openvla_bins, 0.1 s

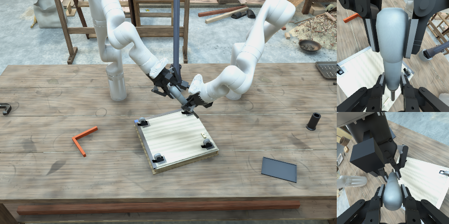R 23 -88 1172, 60 60 53, -62 77 -17, 34. L 80 -38 1212, -47 23 85, 40 -81 44, 29. Camera 1812, 0 -73 -69

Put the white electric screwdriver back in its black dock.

128 128 128 128 128 128 175 128 128 128 128 128 128 58
